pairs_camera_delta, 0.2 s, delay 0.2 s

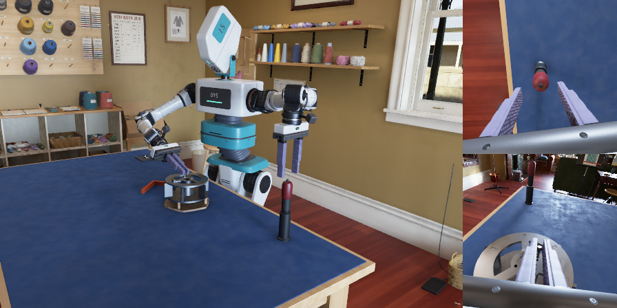R -195 72 1545, 63 58 -51, -71 16 -68, 11. L 191 59 1252, -3 96 26, -73 16 -66, 66. Base. Camera 622, 3 -97 -26

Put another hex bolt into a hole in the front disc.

R: position x=+0 y=+4 z=+1 rotation rx=+0.1 ry=+0.0 rz=+0.1 grip=-11 | L: position x=+0 y=+0 z=+0
